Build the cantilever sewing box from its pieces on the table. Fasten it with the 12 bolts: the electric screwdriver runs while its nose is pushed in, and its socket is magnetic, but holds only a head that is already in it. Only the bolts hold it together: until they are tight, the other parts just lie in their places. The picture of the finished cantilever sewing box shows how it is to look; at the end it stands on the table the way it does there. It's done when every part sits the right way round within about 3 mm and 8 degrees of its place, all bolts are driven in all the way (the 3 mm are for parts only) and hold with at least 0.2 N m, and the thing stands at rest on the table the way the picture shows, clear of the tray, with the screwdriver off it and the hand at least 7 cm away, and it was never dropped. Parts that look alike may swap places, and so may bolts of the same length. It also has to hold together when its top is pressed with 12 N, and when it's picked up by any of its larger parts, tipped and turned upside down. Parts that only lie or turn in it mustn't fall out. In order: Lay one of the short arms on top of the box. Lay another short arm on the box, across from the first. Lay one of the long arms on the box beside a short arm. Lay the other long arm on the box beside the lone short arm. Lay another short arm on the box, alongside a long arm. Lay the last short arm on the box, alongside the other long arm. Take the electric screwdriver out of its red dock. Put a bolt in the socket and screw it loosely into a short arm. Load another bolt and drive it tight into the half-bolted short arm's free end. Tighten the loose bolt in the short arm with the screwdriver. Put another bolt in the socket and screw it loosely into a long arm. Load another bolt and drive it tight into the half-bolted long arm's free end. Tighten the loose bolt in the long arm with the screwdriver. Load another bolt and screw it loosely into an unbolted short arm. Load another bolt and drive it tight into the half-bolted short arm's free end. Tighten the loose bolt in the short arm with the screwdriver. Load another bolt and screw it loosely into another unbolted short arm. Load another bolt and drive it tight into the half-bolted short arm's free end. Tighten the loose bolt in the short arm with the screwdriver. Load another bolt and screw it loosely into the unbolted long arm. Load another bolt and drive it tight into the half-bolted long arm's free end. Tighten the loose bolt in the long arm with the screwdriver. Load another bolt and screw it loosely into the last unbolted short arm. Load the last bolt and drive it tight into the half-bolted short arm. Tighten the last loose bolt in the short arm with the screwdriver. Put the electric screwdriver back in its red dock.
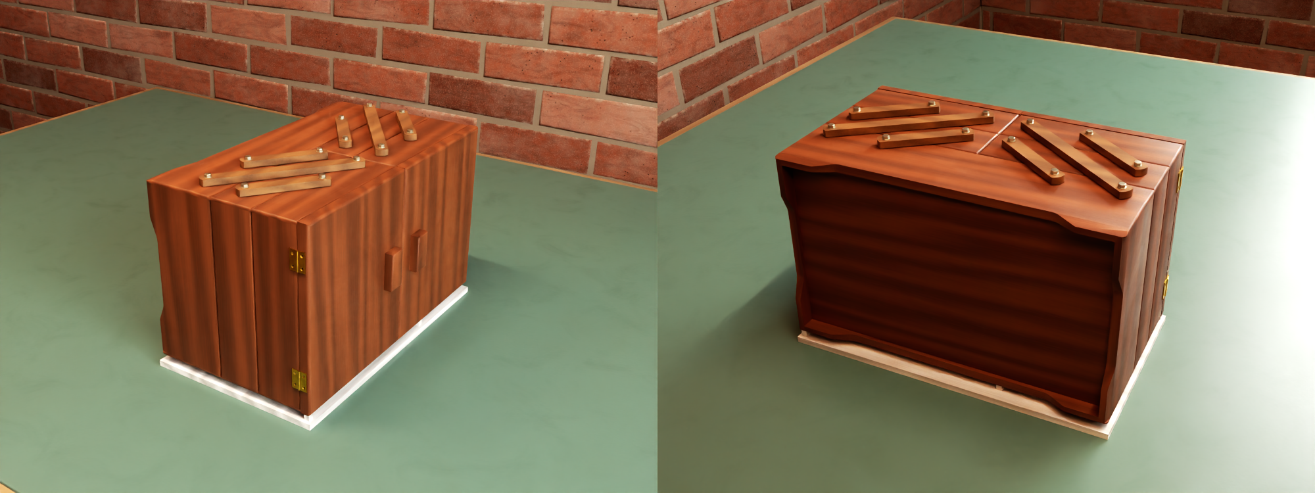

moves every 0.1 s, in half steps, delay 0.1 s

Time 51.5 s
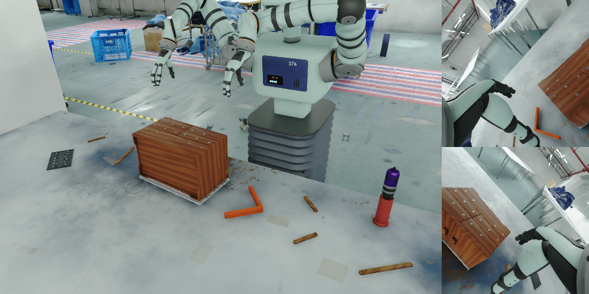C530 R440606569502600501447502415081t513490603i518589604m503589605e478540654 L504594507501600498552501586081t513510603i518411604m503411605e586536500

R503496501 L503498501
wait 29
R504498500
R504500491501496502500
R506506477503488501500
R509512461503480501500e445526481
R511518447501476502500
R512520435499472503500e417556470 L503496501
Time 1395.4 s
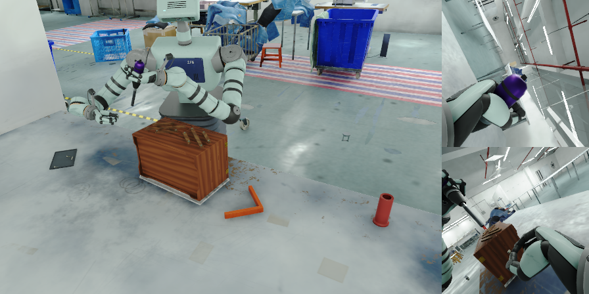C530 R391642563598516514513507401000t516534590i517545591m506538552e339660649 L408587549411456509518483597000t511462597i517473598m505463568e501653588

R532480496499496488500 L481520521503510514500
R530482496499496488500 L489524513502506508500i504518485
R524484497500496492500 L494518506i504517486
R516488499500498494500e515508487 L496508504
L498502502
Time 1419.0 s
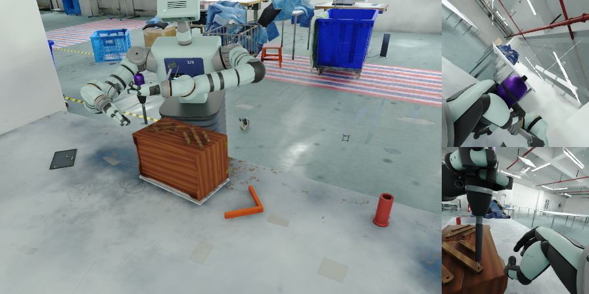C530 R411633524569572493517475405005t515527590i515552591m505536562e352643609 L413598536410494543543497590000t511462597i517473598m505463569e527601572

R502496504 L500498504i504519484
hold
L502498504
Li504518486
Li504517486
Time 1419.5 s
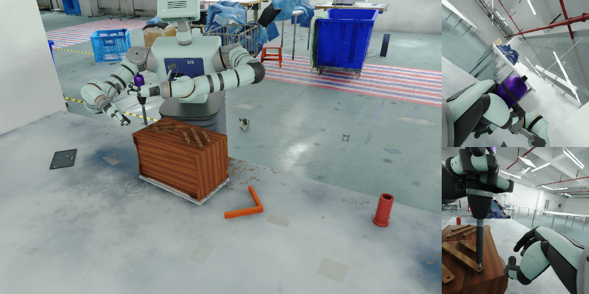C530 R411633524569572493517475405005t515527590i515552591m505536562e352643609 L412599536410494543543497590000t511462597i517474597m505463569e527601572

hold
Li504518485
Li504517486
hold
hold
Li503517487
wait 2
Li504519485
L500494502i504519484
L500492502
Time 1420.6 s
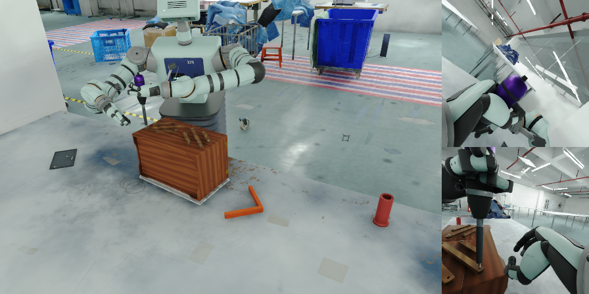C530 R411633524569572493517475405005t515527590i515552591m505536562e352643609 L412599536410494543543497590000t511462596i517473598m505463569e527601572

hold
Li504518485
L502494504i504517486
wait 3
Li503517487
hold
hold
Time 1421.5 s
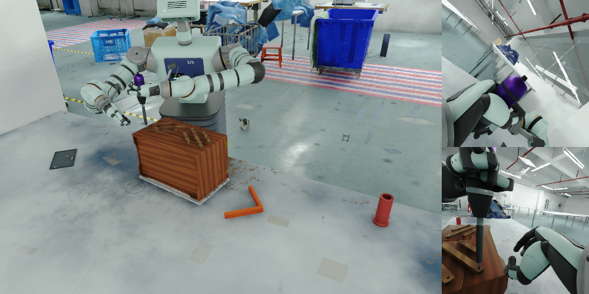C530 R411633524569572493517475405005t515527590i515552591m505536562e352643609 L412598536410494543543497590000t511462596i517473598m505463569e527601572

Li504519485
Li504519484
hold
hold
Li504518486
hold
hold
Li504519484
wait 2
Li504518486
L500498504
hold
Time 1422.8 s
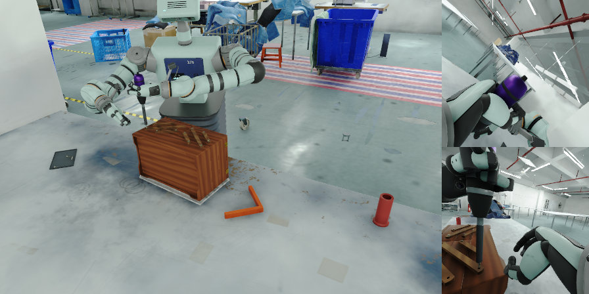C530 R411633524569572493517475405005t515527590i515552591m505536562e352643609 L412598536410494543543497590000t511462596i517473598m505463569e527601572

L500498504i504519484
L502498504
L502498504
Li504518486
hold
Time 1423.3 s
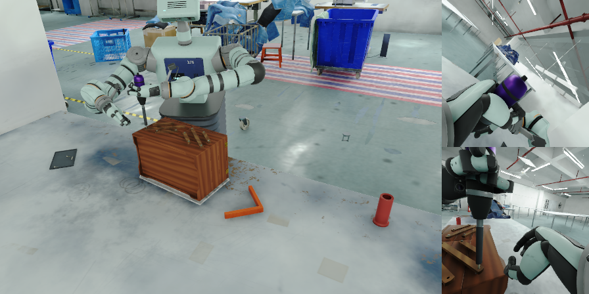C530 R411633524569572493517475405005t515527590i515552591m505536562e352643609 L412599536410494543543497590000t511462597i517473597m505463569e527601572

hold
Li504519484
hold
hold
Li504518486
hold
hold
Li504519484
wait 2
Li504518486
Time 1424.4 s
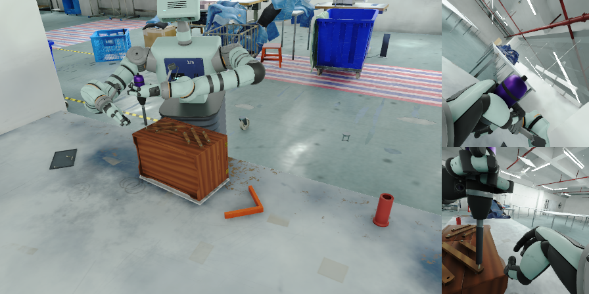C530 R411633524569572493517475405005t515527590i515552591m505536562e352643609 L412599536410494543543497590000t511462597i517474597m505463569e527601572

hold
hold
Li504519484
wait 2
L500498504i504518486
hold
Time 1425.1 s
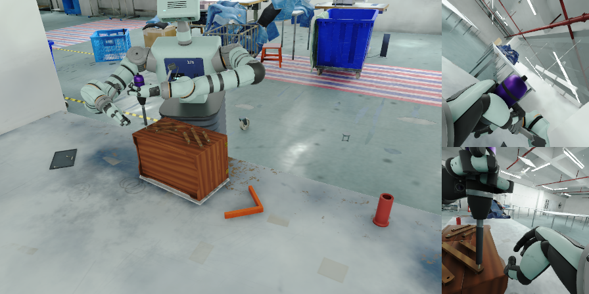C530 R411633524569572493517475405005t515527590i515552591m505536562e352643609 L412599536410494543543497590000t511462597i517474597m505463569e527602572

hold
Li504519484
hold
hold
Li504518486
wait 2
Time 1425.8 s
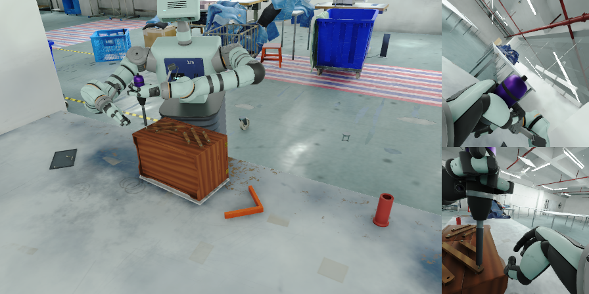C530 R411633524569572493517475405005t515527590i515552591m505536562e352643609 L412599536410494543543497590000t511462596i517473598m505463569e527602572

Li504519484
hold
hold
Li504518486
hold
hold
Li504519484
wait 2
Li504518486
hold
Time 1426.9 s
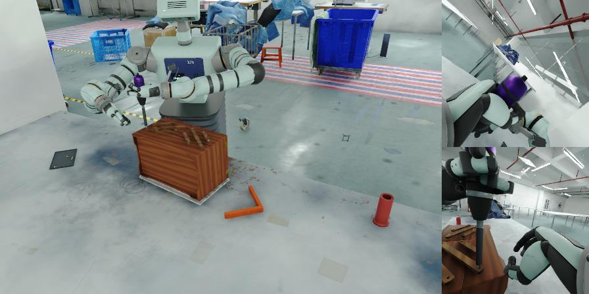C530 R411633524569572493517475405005t515527590i515552591m505536562e352643609 L412599536410494543543497590000t511462596i517473598m505463569e527602572

hold
L502498504i504519484
L502500504
L502498506
L500496508i504518486
L500496508
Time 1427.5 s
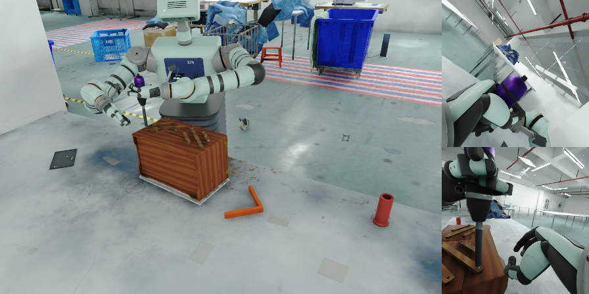C530 R411633524569572493517475405005t515527590i515552591m505536562e352643609 L412600537410494543543497590000t511462597i517473597m505463569e527602572

L500498508
L500500506i504519484
L500500506
L500502504
L502502504i504518485
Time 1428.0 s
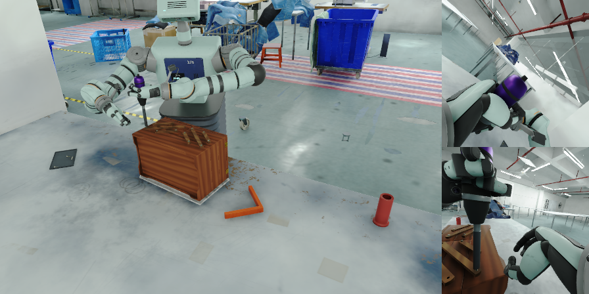C530 R411633524569572493517475405005t515527590i515552591m505536562e352643609 L412600537410494543543497590000t511462597i517474597m505463569e527603572

L506502500i504517486
L510502495
L510502493
L510500495
L506500498i503517487
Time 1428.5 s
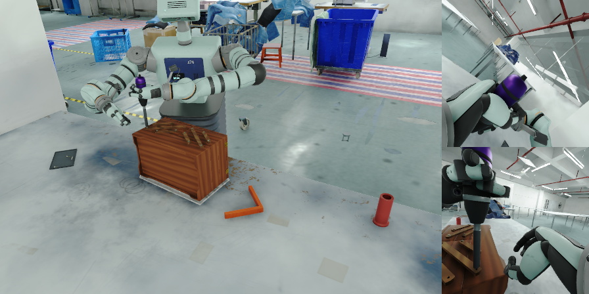C530 R411633524569572493517475405005t515527590i515552591m505536562e352643609 L414601536410494543543497590000t511462597i517474597m505463569e528602573

L502500502
L496502506
L492502508i504519485
L494500506i504519484
L498500504
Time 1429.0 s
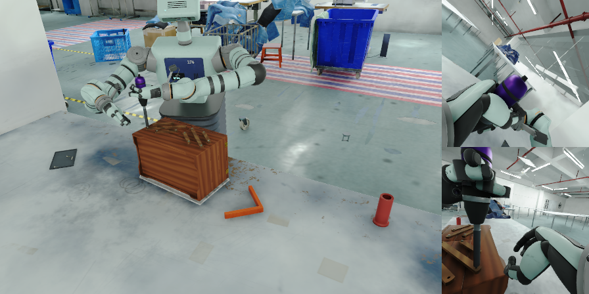C530 R411633524569572493517475405005t515527590i515552591m505536562e353643609 L413601537410495543543497590000t511462596i517473598m505463569e528603573

hold
Li504518485
Li504517486
hold
hold
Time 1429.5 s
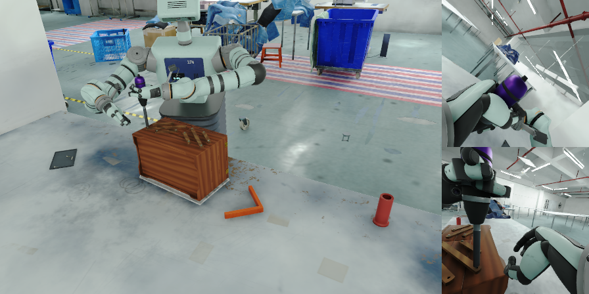C530 R411633524569572493517475405005t515527590i515552591m505536562e352643609 L413601537410495543543497590000t511462596i517473598m505463569e528602573

hold
Li503517487
hold
hold
Li504519485
Li504519484
hold
hold
Li504518485
Li504517486
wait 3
Li503517487
hold
hold
Li504519485
Li504519484
hold
hold
Li504518485
Li504517486
hold
hold
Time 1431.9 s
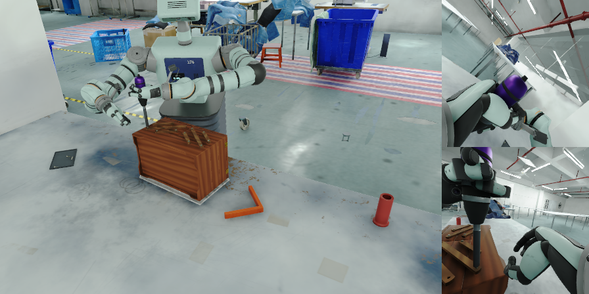C530 R411633524569572493517475405005t515527590i515552591m505536562e352643609 L413601537410495543543497590000t511462597i517474597m505463569e528602573

hold
Li503517487
hold
hold
Li504519485
Li504519484
hold
hold
Li504518486
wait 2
Li504519484
hold
L498500502
L496500502i504517486
L492500502
L490500503
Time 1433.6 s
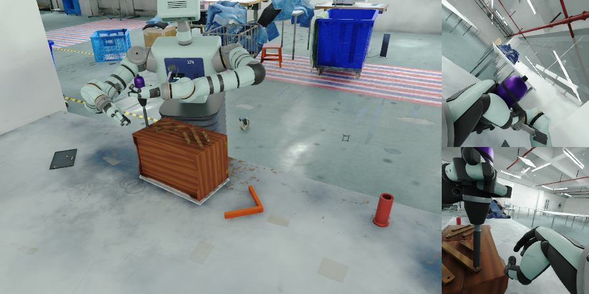C530 R411633524569572493517475405005t515527590i515552591m505536562e352643609 L412601537410495543543497590000t511462597i517474597m505463569e527602572

L492500502
hold
Li503517487
L506500500
L512500499
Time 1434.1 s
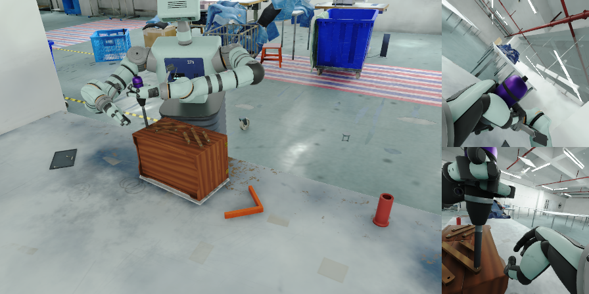C530 R411633524569572493517475405005t515527590i515552591m505536562e353643609 L411601537410496543543496590000t511462596i517473598m505463569e527602572

Li504518485
hold
hold
hold
L502502502i503517487
hold
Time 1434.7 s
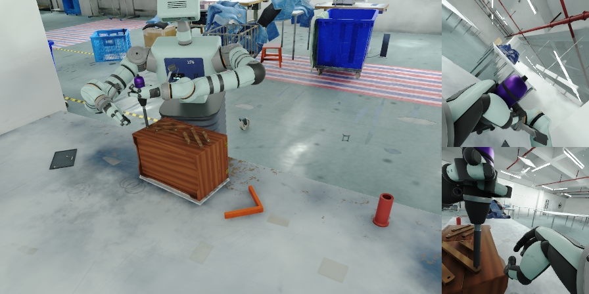C530 R411633524569572493517475405005t515527590i515552591m505536562e352643609 L412601537410495543543497590000t511462597i517474597m505463569e527602572

hold
Li504519485
Li504519484
hold
hold
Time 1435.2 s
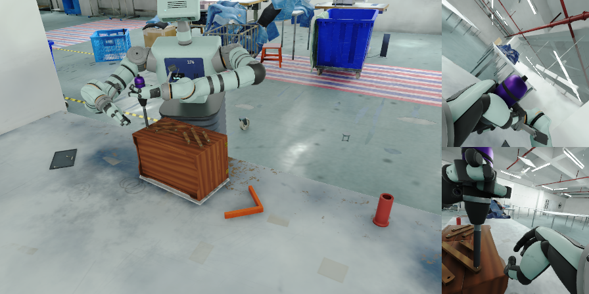C530 R411633524569572493517475405005t515527590i515552591m505536562e352643609 L412601537410495543543497590000t511462597i517473597m505463569e527602572

Li504518486
hold
hold
Li504519484
hold
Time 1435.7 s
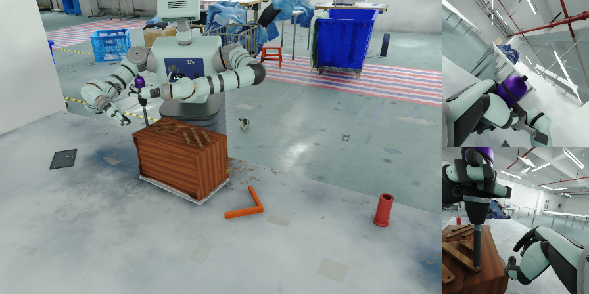C530 R411633524569572493517475405005t515527590i515552591m505536562e352643609 L412601537410495543543497590000t511462596i517473598m505463569e527602572

hold
Li504517486
hold
hold
hold
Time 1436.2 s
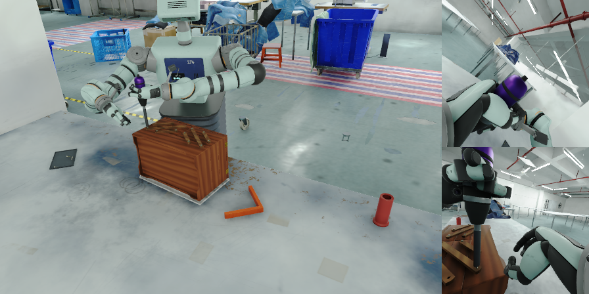C530 R411633524569572493517475405005t515527590i515552591m505536562e352643609 L412601537410495543543497590000t511462597i517474597m505463569e527602572

Li503517487
hold
hold
Li504519485
hold
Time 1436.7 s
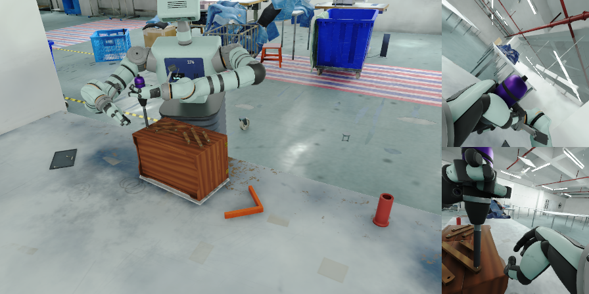C530 R411633524569572493517475405005t515527590i515552591m505536562e352643609 L412601537410495543543497590000t511462596i517473598m505463569e527602572

hold
hold
hold
hold
hold
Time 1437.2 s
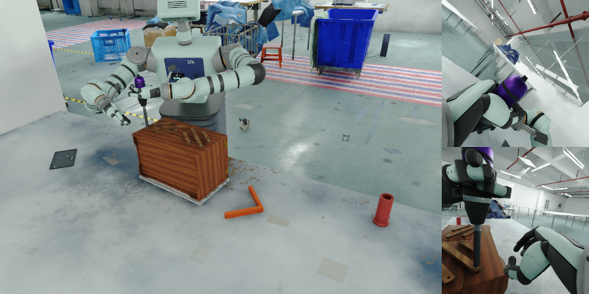C530 R411633524569572493517475405005t515527590i515552591m505536562e352643609 L412601537410495543543497590000t511462597i517473598m505463569e527602572

hold
hold
hold
hold
hold
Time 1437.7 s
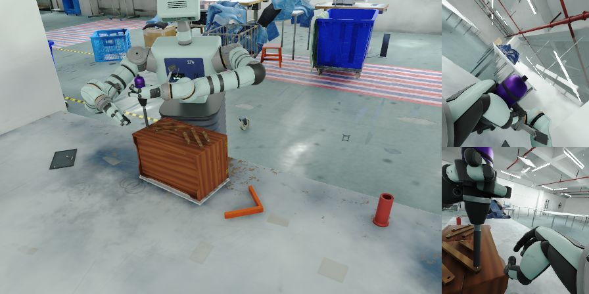C530 R411633524569572493517475405005t515527590i515552591m505536562e352643609 L412601537410495543543497590000t511462597i517473598m505463569e527602572

hold
hold
Li504518486
hold
hold
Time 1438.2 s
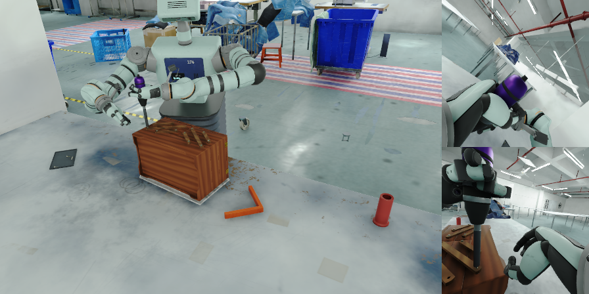C530 R411633524569572493517475405005t515527590i515552591m505536562e352643609 L412601537410495543543497590000t511462596i517473598m505463569e527602572

Li504519484
hold
hold
Li504518486
hold
